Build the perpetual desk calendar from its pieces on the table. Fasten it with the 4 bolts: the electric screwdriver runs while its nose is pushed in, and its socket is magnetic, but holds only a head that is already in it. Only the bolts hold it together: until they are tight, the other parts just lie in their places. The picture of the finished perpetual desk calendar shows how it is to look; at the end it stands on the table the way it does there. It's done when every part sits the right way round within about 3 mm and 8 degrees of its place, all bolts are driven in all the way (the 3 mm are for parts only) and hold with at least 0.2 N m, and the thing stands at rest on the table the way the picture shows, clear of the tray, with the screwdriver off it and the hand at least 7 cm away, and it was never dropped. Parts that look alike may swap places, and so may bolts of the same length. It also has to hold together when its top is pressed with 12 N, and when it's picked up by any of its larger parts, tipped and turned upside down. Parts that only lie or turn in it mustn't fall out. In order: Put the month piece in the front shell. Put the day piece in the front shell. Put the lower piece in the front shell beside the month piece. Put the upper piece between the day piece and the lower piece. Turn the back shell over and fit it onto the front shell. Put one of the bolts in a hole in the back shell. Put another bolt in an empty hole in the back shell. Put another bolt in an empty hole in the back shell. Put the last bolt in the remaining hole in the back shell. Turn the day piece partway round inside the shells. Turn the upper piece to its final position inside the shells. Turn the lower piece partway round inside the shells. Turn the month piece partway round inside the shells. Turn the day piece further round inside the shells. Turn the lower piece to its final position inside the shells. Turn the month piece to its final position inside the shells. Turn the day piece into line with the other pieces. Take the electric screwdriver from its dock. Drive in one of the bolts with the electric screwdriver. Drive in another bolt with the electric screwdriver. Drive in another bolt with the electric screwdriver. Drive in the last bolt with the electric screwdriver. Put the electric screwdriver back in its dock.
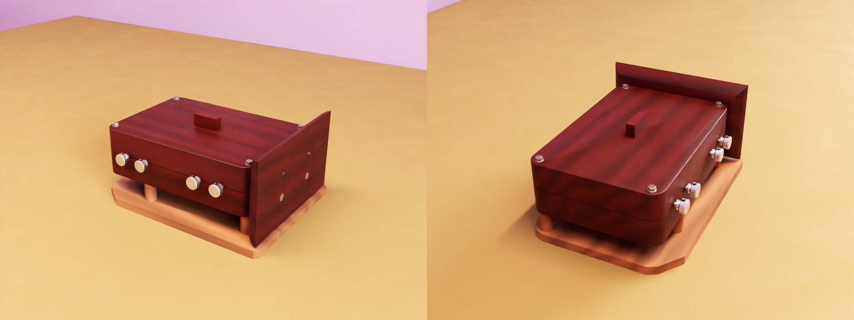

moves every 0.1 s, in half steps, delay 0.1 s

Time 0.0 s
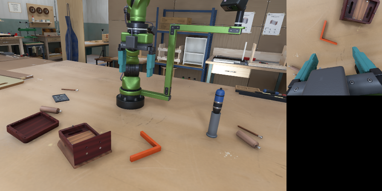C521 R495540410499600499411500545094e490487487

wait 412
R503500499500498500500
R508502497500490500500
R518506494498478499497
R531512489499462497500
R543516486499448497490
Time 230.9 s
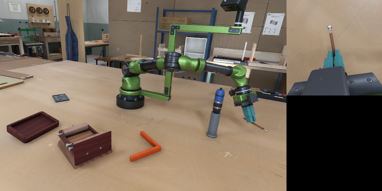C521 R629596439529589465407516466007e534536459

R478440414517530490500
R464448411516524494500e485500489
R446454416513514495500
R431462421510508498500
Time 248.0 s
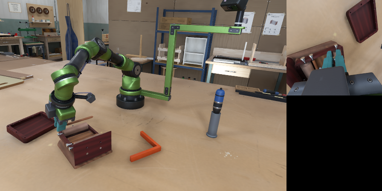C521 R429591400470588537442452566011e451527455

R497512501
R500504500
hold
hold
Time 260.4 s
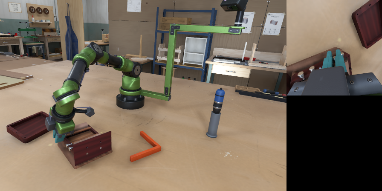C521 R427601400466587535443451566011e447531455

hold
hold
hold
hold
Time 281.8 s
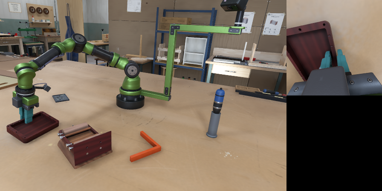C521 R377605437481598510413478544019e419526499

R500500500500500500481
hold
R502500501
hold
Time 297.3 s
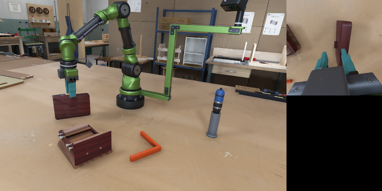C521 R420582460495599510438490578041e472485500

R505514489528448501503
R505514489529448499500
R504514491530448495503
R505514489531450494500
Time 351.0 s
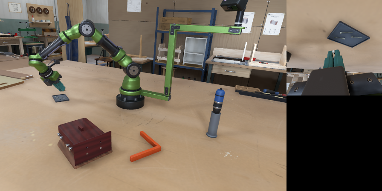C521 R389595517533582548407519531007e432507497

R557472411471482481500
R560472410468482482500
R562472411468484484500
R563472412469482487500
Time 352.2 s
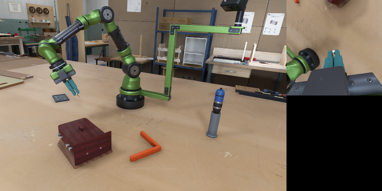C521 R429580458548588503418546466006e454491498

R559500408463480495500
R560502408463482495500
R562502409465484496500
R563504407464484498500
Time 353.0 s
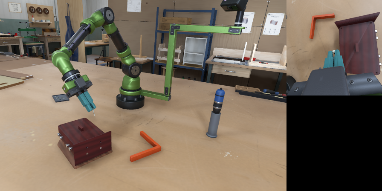C521 R456581417556579473436520426006e454493491

R548514423469488502500
R536522439475492502500
R523530460481494503500
R509528480
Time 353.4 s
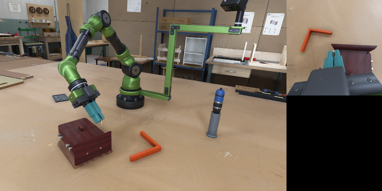C521 R466584402558572462443503418006e451498485

R501518492
R499510497
hold
hold
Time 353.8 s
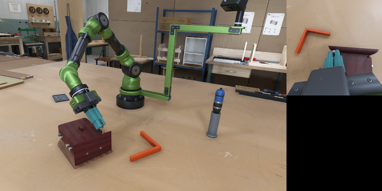C521 R466588400558572461443501418006e449500483

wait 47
R500502500
R501504498
R501504498
R500504500
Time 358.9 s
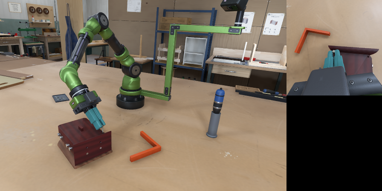C521 R466588400558572461443501418006e449500483

R500502500
hold
hold
R503502499
R502502501
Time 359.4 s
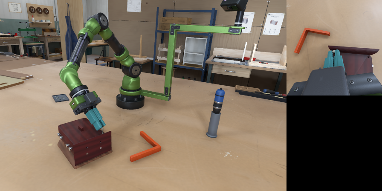C521 R466589400558572461443501418006e449501482

R503502503
hold
R499498502
R497498503
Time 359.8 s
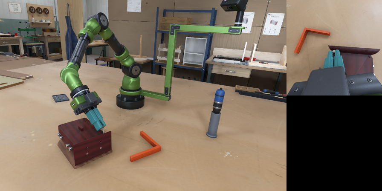C521 R467589400557572461443500418006e449500483

hold
R496500498
R497502497
hold
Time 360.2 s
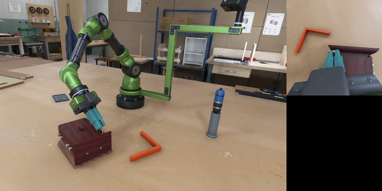C521 R466589400558572461443501418006e449500483

R501502498
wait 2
R502504501
hold
R502504501500500500500
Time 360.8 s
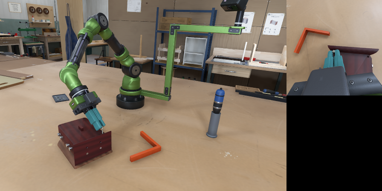C521 R466589400558572461443500418006e449501482

hold
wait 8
R501502503
hold
R502500501
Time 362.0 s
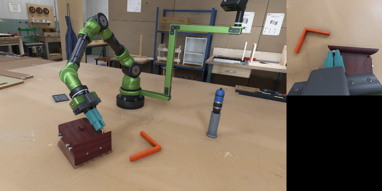C521 R466589400558571460443500418006e448501483

hold
R503502499
hold
R503502499
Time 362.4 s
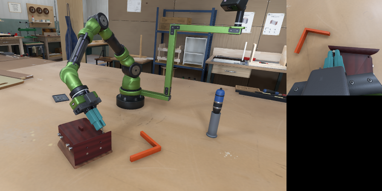C521 R467589400558572461443500418006e449500483

hold
R501502503
hold
hold
R497500501
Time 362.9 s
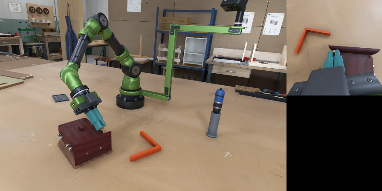C521 R467589401558572461443500418006e449500483

R498500499
hold
R499500497
hold
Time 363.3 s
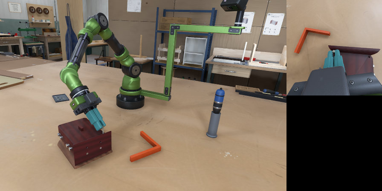C521 R467589400558572461443501418006e448501483

R502500496
hold
R504500502
hold
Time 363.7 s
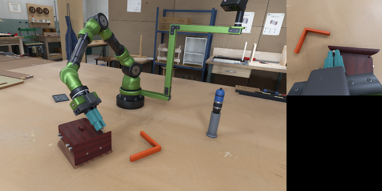C521 R467589400558572461443501418006e449501482

R502502501
hold
R500502500
hold
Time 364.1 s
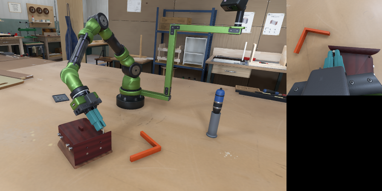C521 R467589400557572461443500418006e449501482

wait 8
R500502500
R498504499
R498506499
R499508502
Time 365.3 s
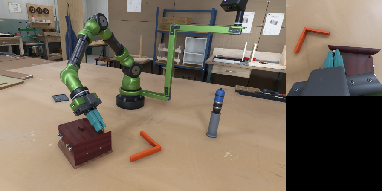C521 R467590400558572461443501418006e448501482

R499508502
R500506500500500500514
R500504500500500500505
hold
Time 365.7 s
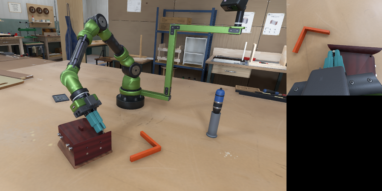C521 R467592400558572461443501418006e447502482

hold
hold
hold
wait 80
R499494502
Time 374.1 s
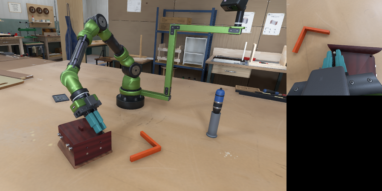C521 R467592400558572461443501418011e447502482

R497486501
R491472511503504497500
R481460525509510495503
R469460543517520490500
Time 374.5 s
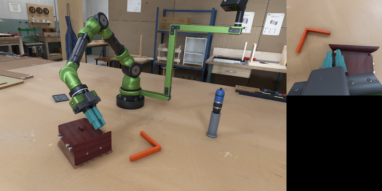C521 R465587402558571461441503419011e449500483

R458470558527530483506
R450480572533536479500
R444490581536542476509
R442494586538544477500
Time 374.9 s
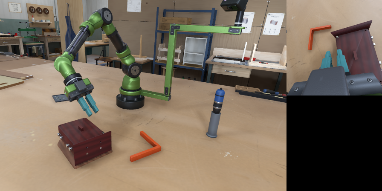C521 R456581416557572461426526438020e452494492

R441496588539544475503
R443496589539544475500
R442496591541544476503
R442496591540544478500
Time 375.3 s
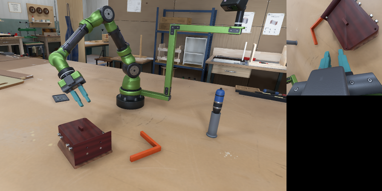C521 R443580435558573462418553476026e454491499

R440496590538546477503
R441496588538546477500
R441498588540544478500
R442506586538544477500
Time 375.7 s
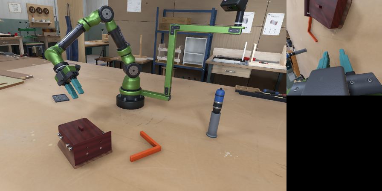C521 R430579455557573463428566521029e453490503

R444514587538544477500
R444522585538544477500
R445528583537542479500
R445532583536542481500
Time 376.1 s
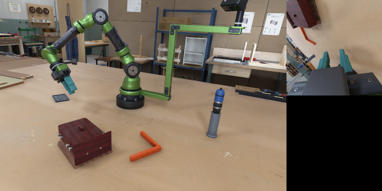C521 R418582474558574465454565561029e447493506

R444532585536544481500
R444532585537544479500
R445532583535544478500e451544499
R445534583535542480500
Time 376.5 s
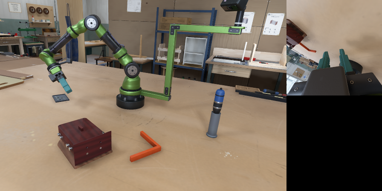C521 R406589492558574466489549586029e437500508

R446536581536542481500e449554502
R445536583536544481500e448562500
R444536581536544482500
R447534573533540484500e452572506
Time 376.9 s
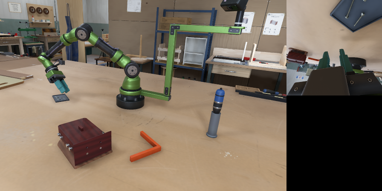C521 R394596510558574467525523594029e425513508

R456530564528534486500e459572504
R467522547522526490500
R480514531514516493500e482536506
R489506515508508497500
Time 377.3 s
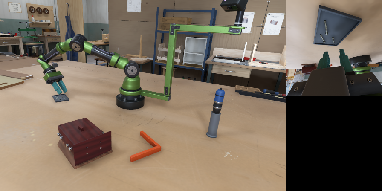C521 R385602523558575467548501588029e417527511

hold
R498500499499500502500
hold
hold
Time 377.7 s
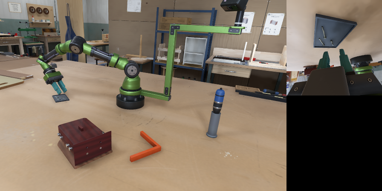C521 R384603524558575467550499587029e415530511

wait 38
R500502500500500500494
R500506500
R500514500500500500482
R498522499500502500500
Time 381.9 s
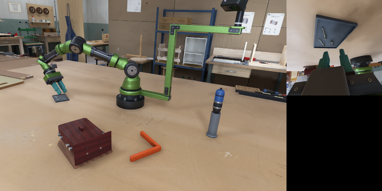C521 R384603524557575467550500587029e415530511

R498528499500502500486
R498524499
R498516499
R500510500
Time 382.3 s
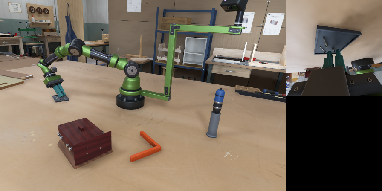C521 R384609523557575467550500586010e414533511

R500508500
hold
R500502500
R501502498500500500490
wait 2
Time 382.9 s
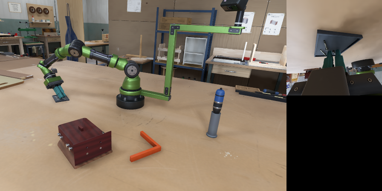C521 R384610523557575467550500586009e414534511

hold
hold
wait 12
R500496500
R503486499
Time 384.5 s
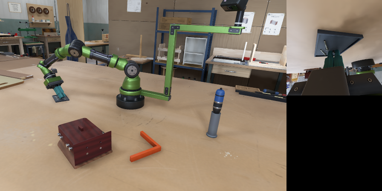C521 R384610523557575467550500586006e414534511

R505468487497496503500
R512452472491492507500
R523448451484484513500
R531454431477476518500
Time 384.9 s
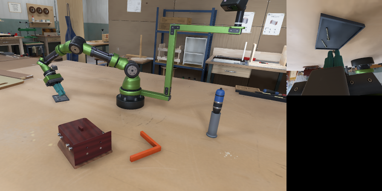C521 R386604520556575466548504588006e416528509

R538460414471472522500e549430456
R544466406468470524500
R548468403469468526500
R548468401469468526500
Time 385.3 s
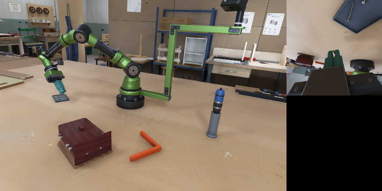C521 R394595503551577461527528592006e427513500

R548466403470468529500
R549466405470468529500
R548466403472468530500
R546466402472468530500
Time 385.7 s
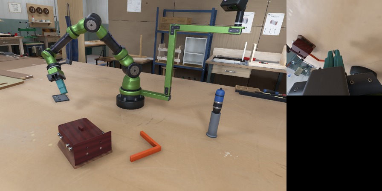C521 R404588482544578456496551586006e442499496

R545466404474468530500
R543468403474468530500
R542476401475468533500
R545486399475468533500
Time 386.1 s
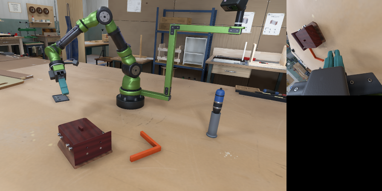C521 R414581460538578450463562570006e455491496

R547494398475468533500
R547500398476468536500
R547502398476468536500
R550502397478468536500
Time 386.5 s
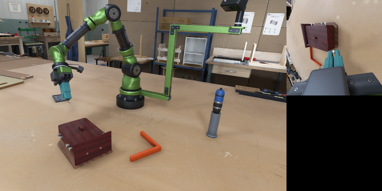C521 R424579438530578445433559545006e463488495

R552504398479468539500e525500478
R549502399479468539500
R547500398479468539500
R545500398481468540500
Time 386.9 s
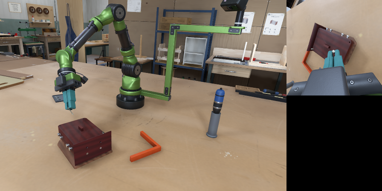C521 R435580416523576439411541517006e468488490

R544504401483470541500
R542510405484472539500
R536518420486476533500
R527530442490482524500
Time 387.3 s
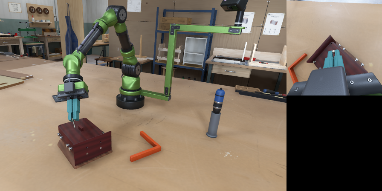C521 R445581394516573434401514491006e470491483

R515532465494488515500
R505526483497496507500
R500514494
R500506500500500500500
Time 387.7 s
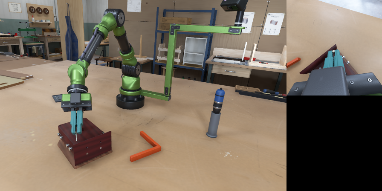C521 R449587385513572432402500482006e468495477

R499502502
hold
hold
hold
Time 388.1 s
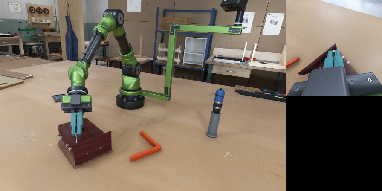C521 R449588385513572432402500482006e468495477

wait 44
R501502498
R503504499
R503506499
R500506500
R500506500
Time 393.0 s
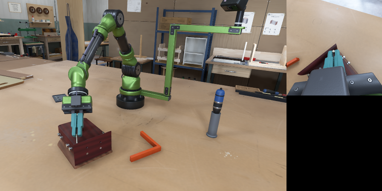C521 R450589385513572432402500482006e467495476

hold
R499502497
R499500497
R501500498
